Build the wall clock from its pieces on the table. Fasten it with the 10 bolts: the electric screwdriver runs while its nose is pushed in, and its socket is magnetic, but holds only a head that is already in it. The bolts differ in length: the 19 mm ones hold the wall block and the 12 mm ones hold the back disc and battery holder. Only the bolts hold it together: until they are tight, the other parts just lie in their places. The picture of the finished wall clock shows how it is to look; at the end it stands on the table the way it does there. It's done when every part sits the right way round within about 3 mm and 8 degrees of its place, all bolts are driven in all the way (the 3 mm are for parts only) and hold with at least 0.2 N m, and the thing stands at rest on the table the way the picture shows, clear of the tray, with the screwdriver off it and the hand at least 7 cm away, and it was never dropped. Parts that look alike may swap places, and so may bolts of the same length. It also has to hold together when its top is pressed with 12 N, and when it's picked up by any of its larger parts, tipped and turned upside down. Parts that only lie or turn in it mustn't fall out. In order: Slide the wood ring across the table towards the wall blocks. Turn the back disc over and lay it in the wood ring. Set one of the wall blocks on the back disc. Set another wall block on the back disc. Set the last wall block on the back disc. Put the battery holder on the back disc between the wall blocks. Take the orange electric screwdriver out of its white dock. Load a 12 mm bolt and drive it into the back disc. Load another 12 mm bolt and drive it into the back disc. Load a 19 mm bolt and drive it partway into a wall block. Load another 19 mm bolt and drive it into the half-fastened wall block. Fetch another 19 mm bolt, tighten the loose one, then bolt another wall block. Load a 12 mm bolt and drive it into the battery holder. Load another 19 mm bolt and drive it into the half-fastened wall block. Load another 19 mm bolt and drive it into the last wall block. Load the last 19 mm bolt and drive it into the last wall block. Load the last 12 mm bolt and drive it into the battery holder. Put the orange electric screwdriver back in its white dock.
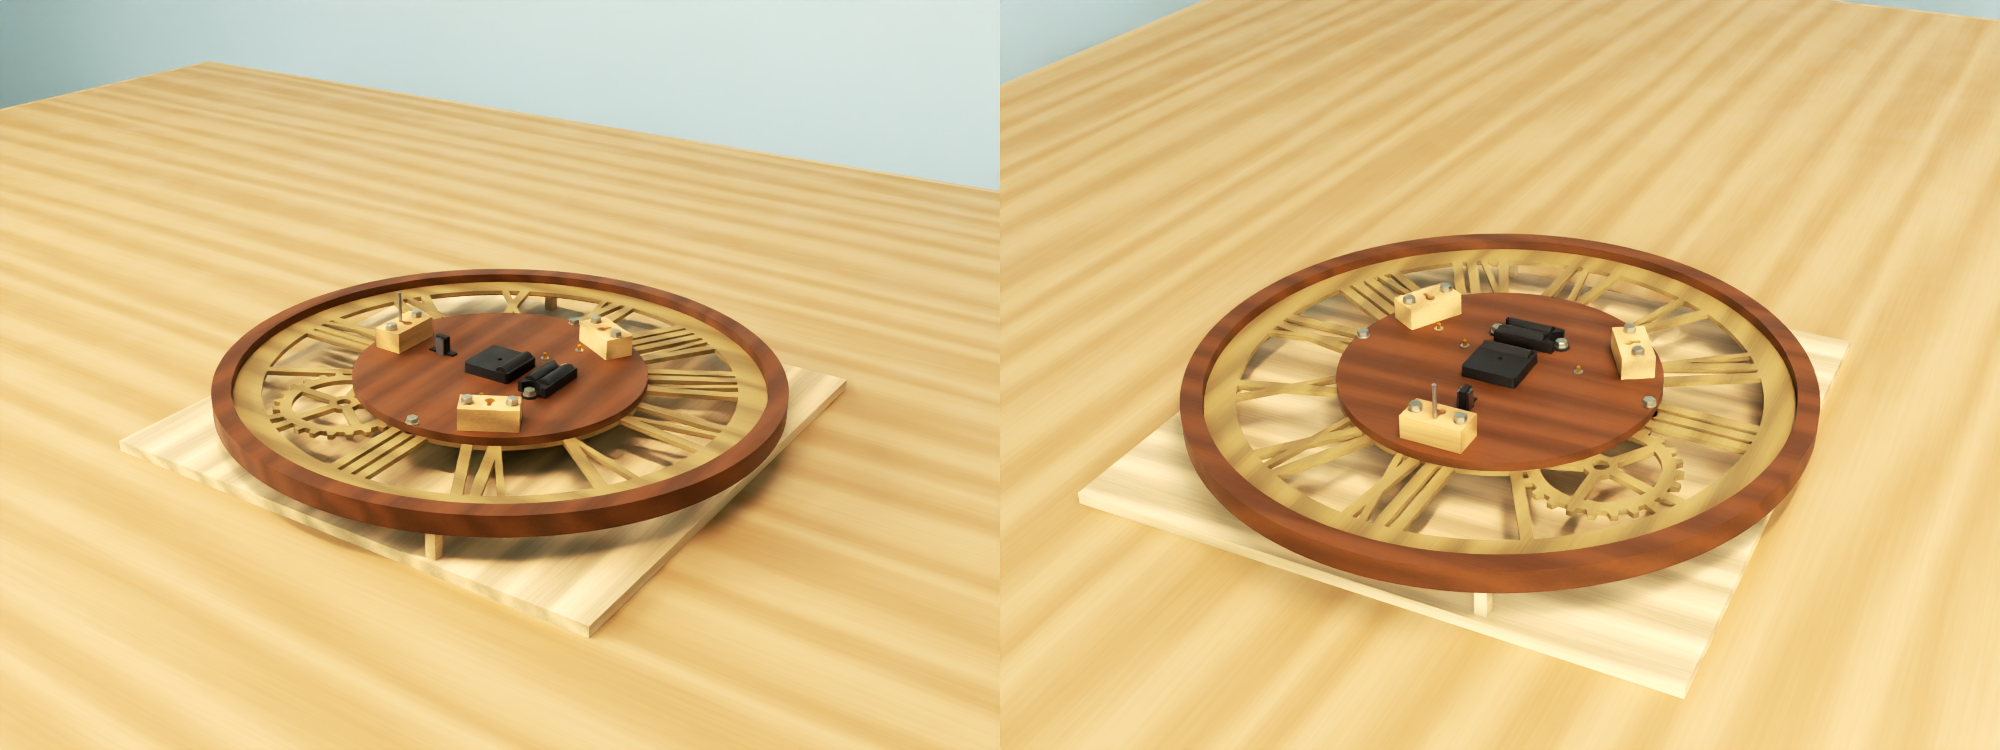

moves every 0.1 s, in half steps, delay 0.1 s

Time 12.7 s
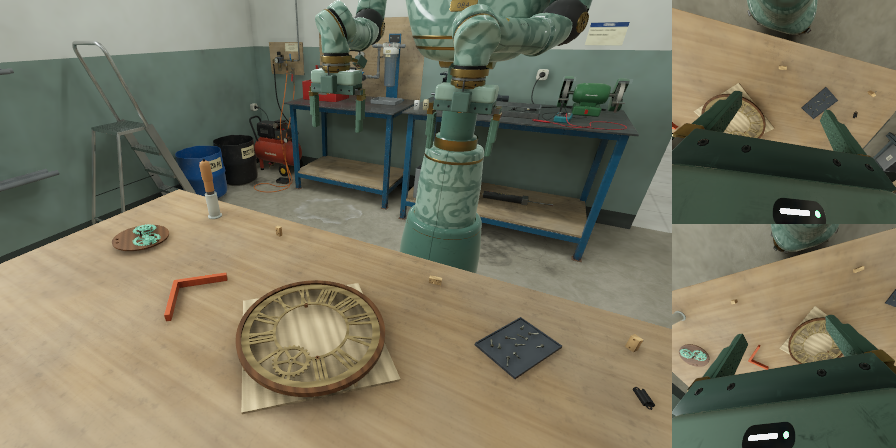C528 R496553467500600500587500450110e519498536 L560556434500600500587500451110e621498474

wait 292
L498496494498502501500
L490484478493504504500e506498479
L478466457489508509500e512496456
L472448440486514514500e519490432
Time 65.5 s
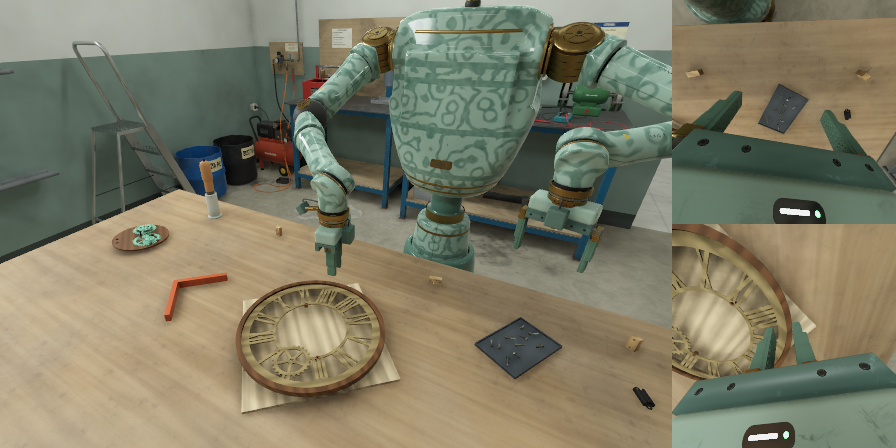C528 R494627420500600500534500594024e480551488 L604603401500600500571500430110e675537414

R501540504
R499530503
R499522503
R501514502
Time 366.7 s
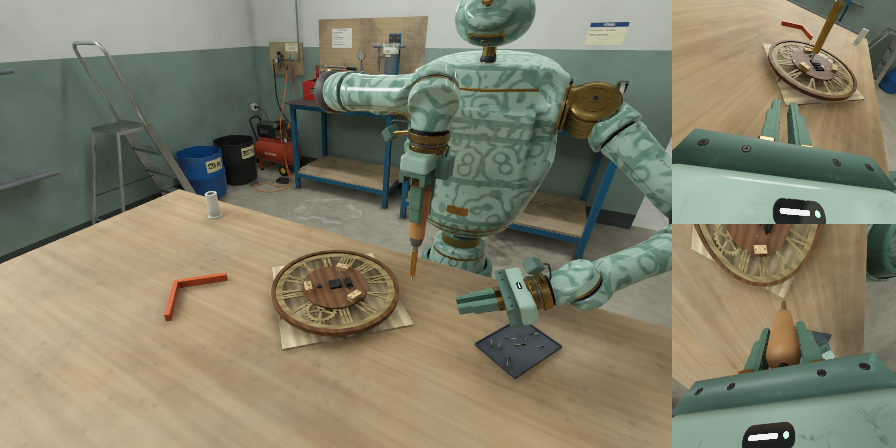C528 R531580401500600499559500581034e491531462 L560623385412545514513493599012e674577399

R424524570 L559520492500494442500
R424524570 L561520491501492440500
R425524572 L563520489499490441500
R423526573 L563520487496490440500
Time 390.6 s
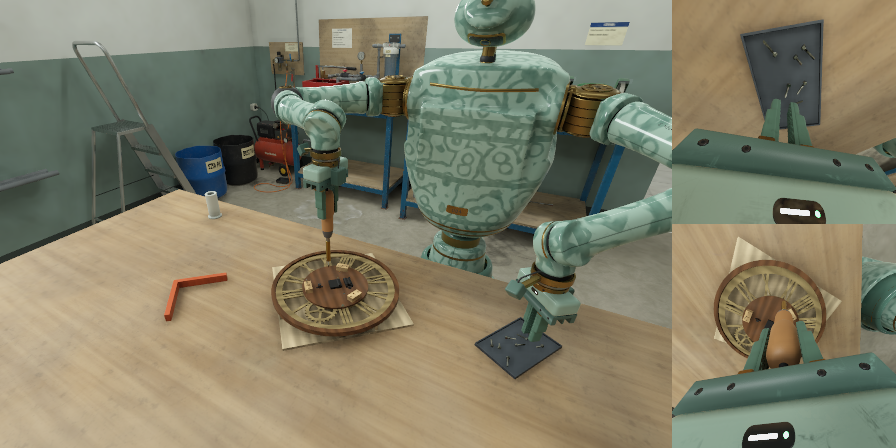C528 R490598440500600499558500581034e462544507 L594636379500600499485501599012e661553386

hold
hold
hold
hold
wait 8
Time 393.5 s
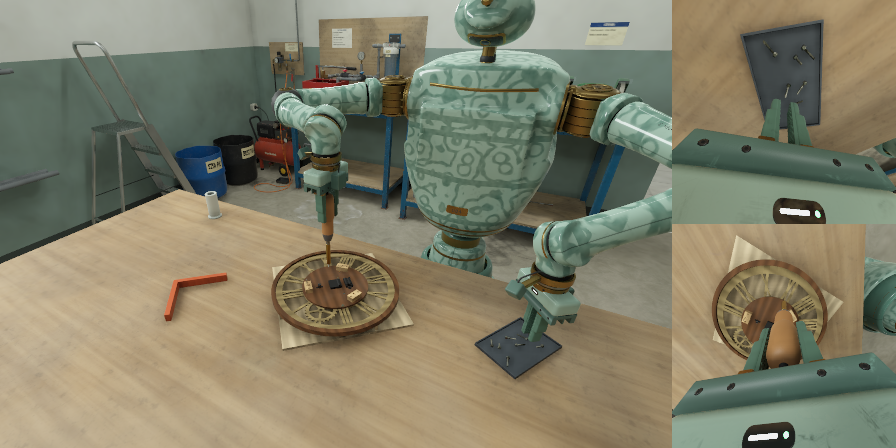C528 R490601440500600499559500581034e462545507 L594636379500600499485501599012e661553386

R501502502
hold
hold
hold
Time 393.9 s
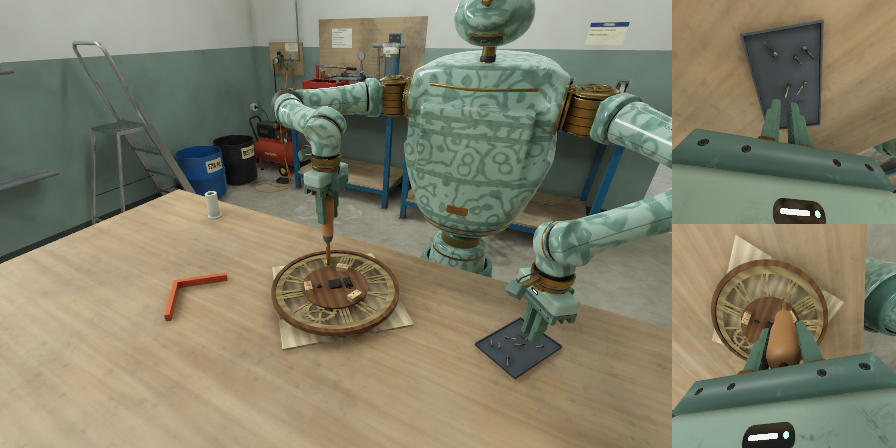C528 R490602440500600499559501581034e462546507 L594636379500600499485501599012e661553386

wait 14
R503500501
R503502501
R501504502
R501506502
hold
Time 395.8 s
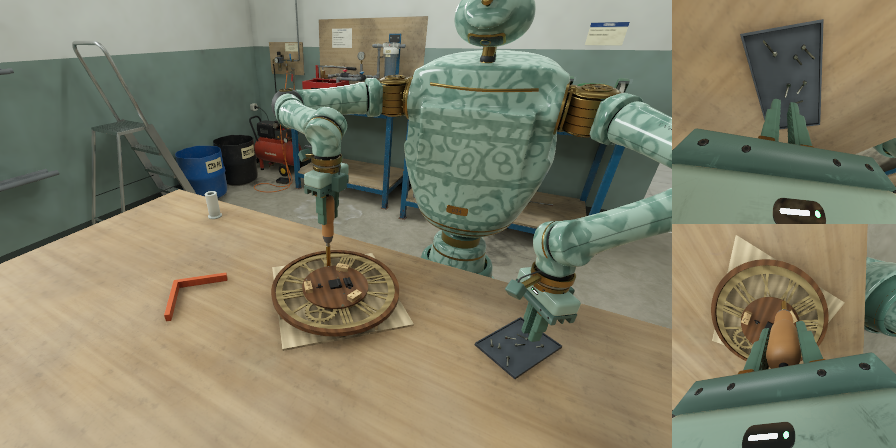C528 R490602440500600499558501581034e462546507 L594635379500600499485501599012e661553386

hold
hold
hold
hold
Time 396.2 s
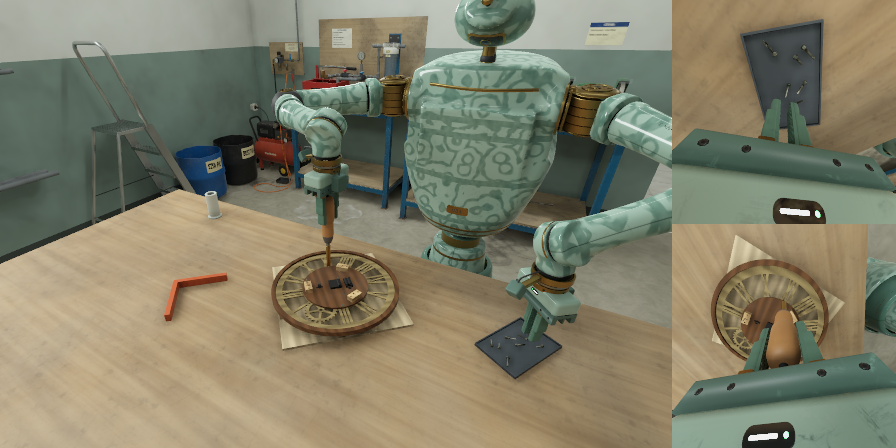C528 R490602440500600499558501581034e462546507 L594636379500600499485501599012e661553386

R501506502
hold
R501506502
R499506503501500497500
hold
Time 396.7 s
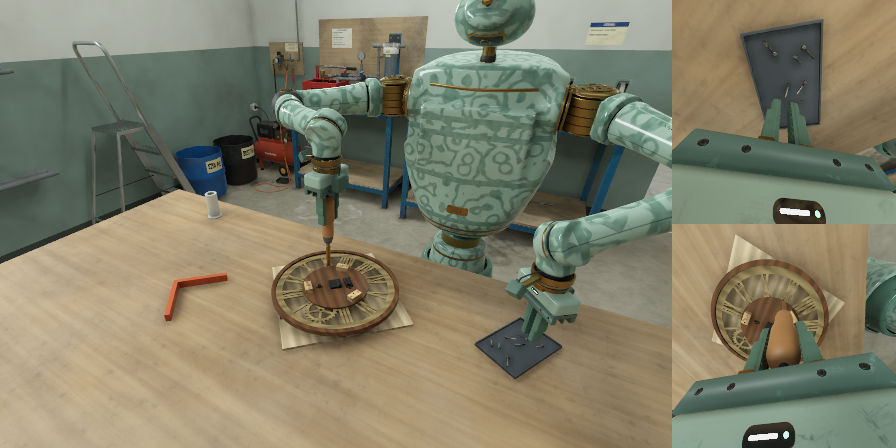C528 R490602440500600499558501581034e462546507 L594636379500600499485501599012e661553386

R501506502
hold
R501508502
hold
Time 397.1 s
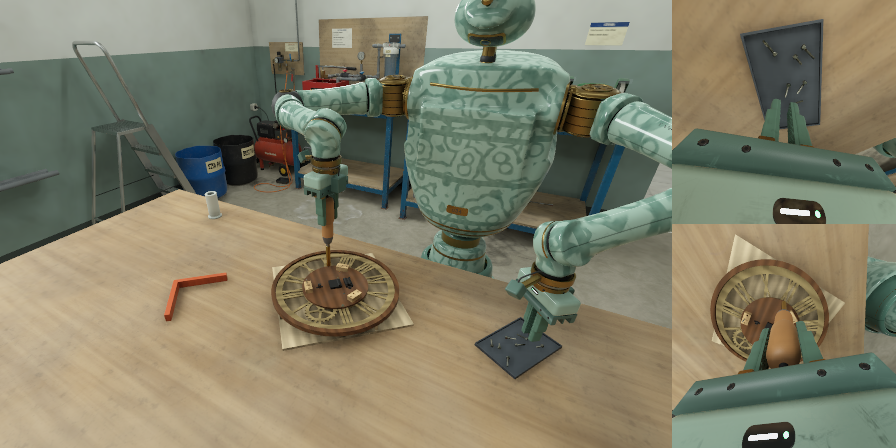C528 R490603440500600499558501581034e462547507 L594636379500600499485501599012e661553386

R501506502
hold
R501508502
hold
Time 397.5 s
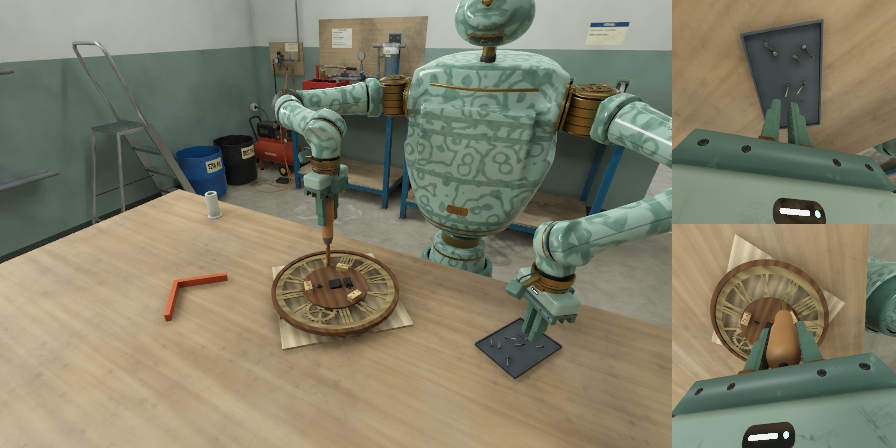C528 R490603440500600499558501581034e462547507 L594636379500600499485501599012e661553386

R501506502
hold
R501508502
hold
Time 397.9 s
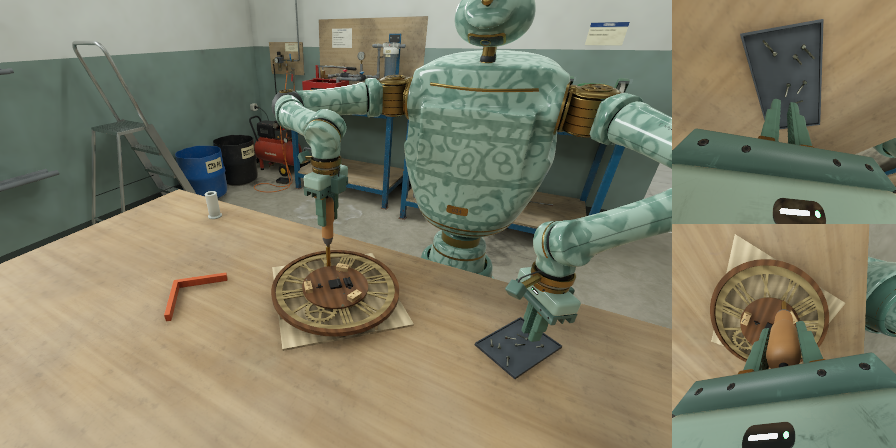C528 R490603440500600499558501581034e462547507 L594636379500600499485501599012e661553386

hold
hold
hold
R501508502
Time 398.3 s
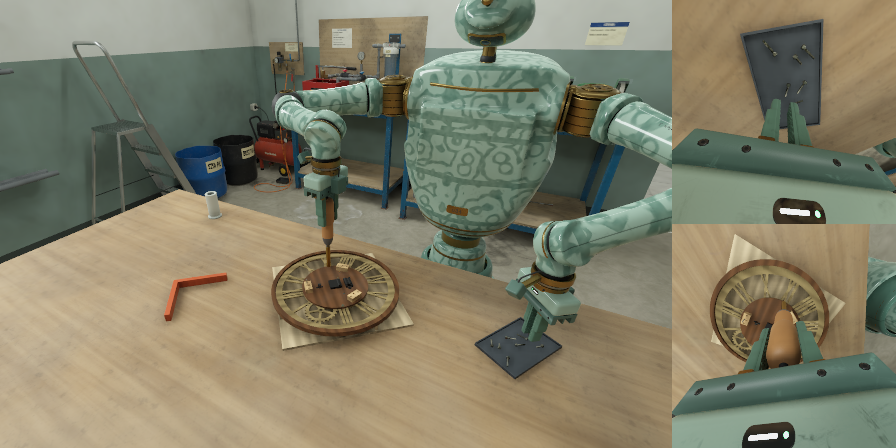C528 R490603440500600499558501581034e462547507 L594635379500600499485501599012e661553386

hold
hold
hold
hold
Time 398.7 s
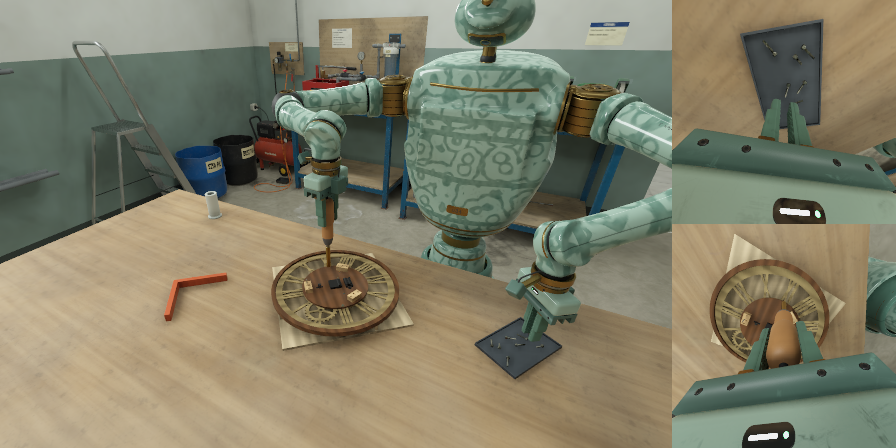C528 R490604440500600499558501581034e462547507 L594635379500600499485501599012e661553386

R501508502
hold
hold
hold
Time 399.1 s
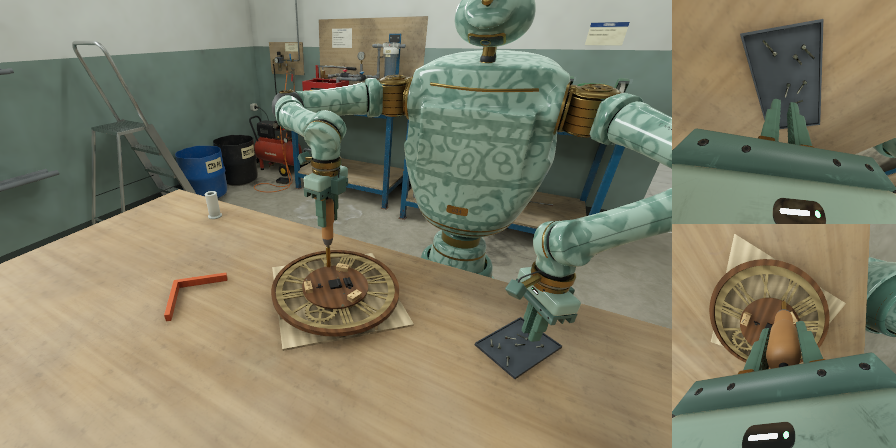C528 R490604440500600499558501581034e462547507 L594635379500600499485501599012e661553386

hold
R501508502
hold
hold
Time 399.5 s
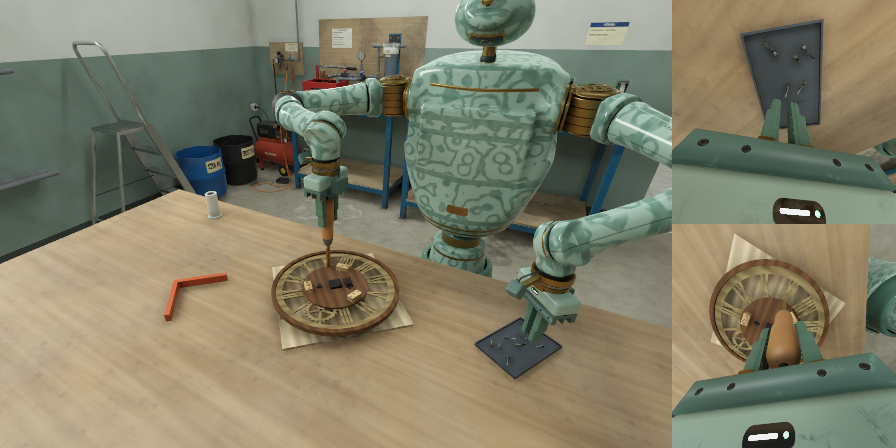C528 R490604440500600499558501581034e462547507 L594635379500600499485501599012e661553386

hold
R501508502
hold
hold
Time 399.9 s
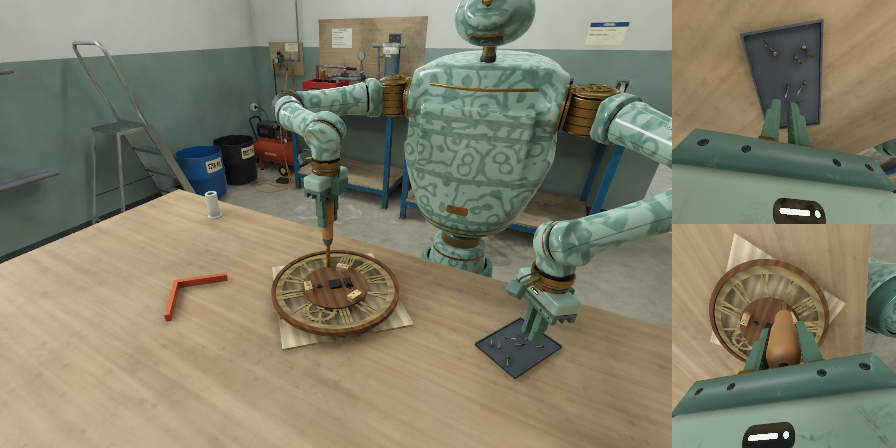C528 R490604440500600499558501581034e462547507 L594635379500600499485501599012e661553386

L500502500500500500503
L497506499
R501508502 L492512498500500500495
L489518498
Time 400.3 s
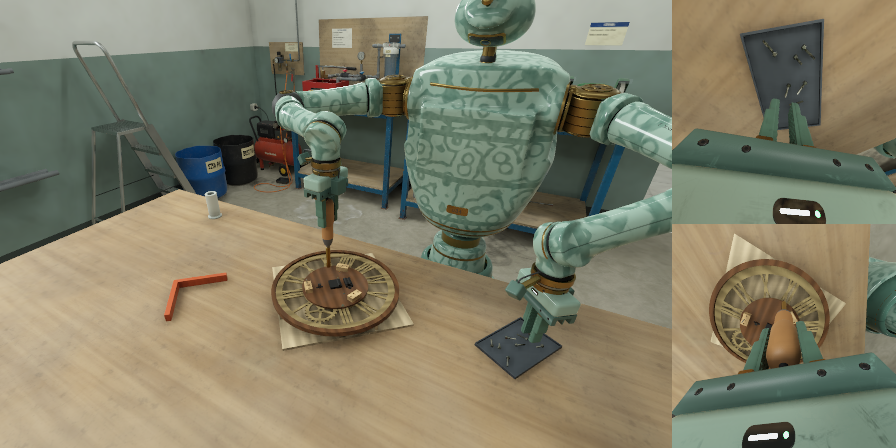C528 R490604440500600499558501581034e462547507 L594637379500600499485501599015e660554386

L489520498
L494520499
L497516499
L498512501
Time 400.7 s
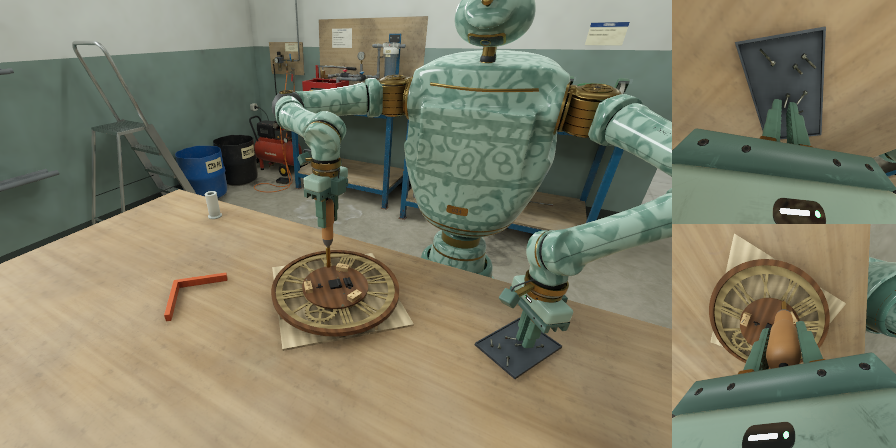C528 R490604440500600499558501581034e462547507 L592640379500600499485501599009e658556386

L499508503
hold
hold
L500498500500502500491
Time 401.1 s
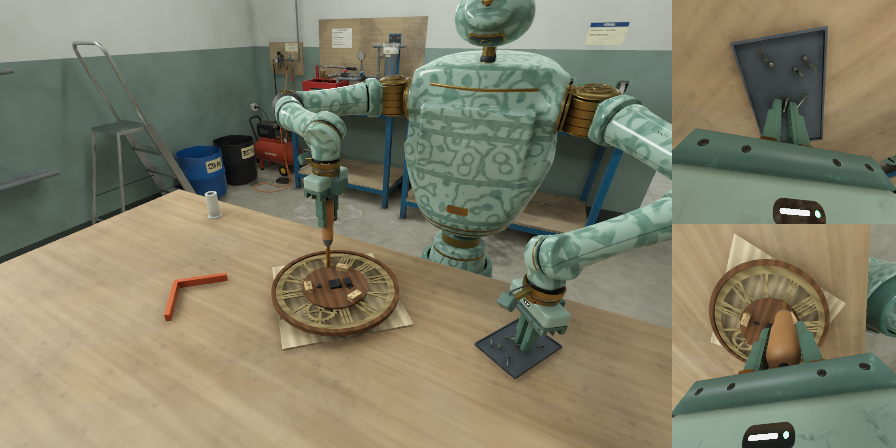C528 R490604440500600499558501581034e462547507 L592642379500600499485501599009e657557386

hold
hold
hold
hold
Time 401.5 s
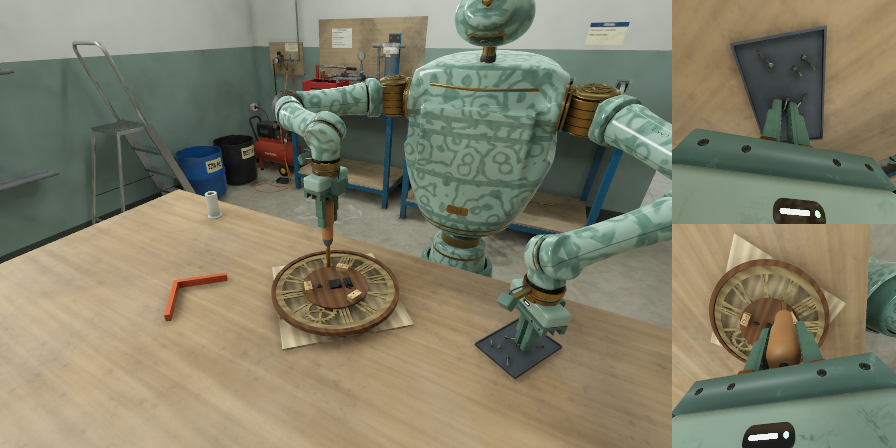C528 R490604440500600499558501581034e462547507 L592642379500600499486501599009e657557386

hold
L500500500
hold
hold
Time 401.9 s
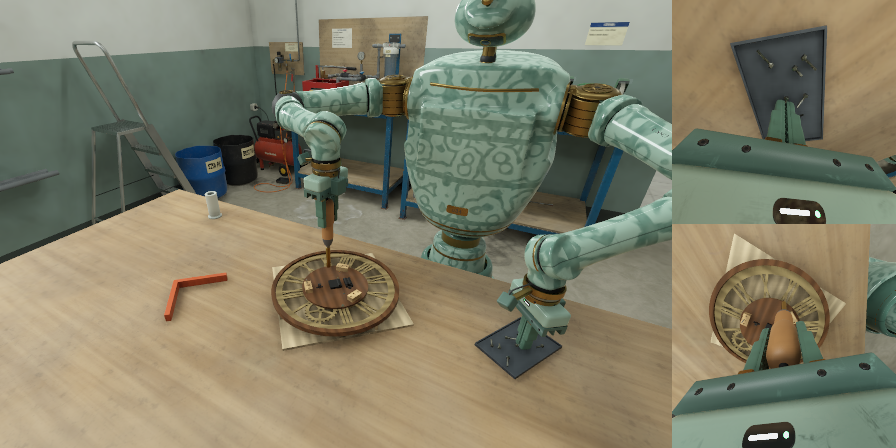C528 R490604440500600499558501581034e462547507 L592642379500600499486501599001e657557386

hold
hold
hold
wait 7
R504506502500498500500 L500498500
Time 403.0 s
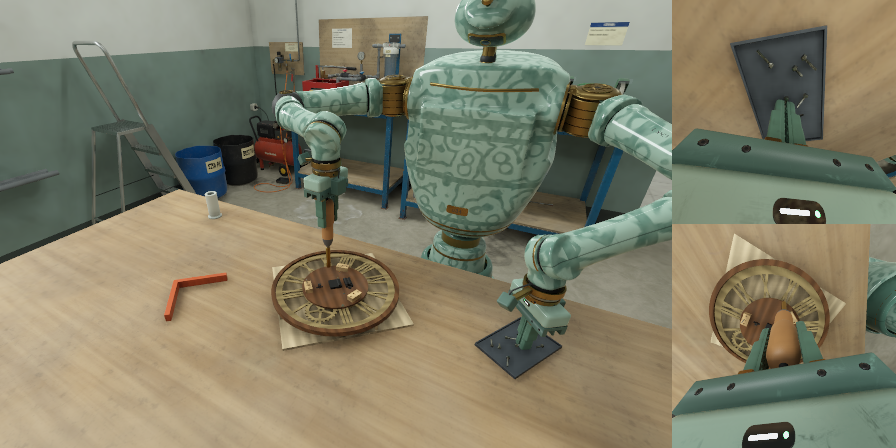C528 R490604440500600499558501581034e462547507 L592642379500600499486501599002e657557386

R504504502500492500500 L500492500
R499492503501490497500 L503486501
R499470503501494497500 L503480501
R502458503 L501480502
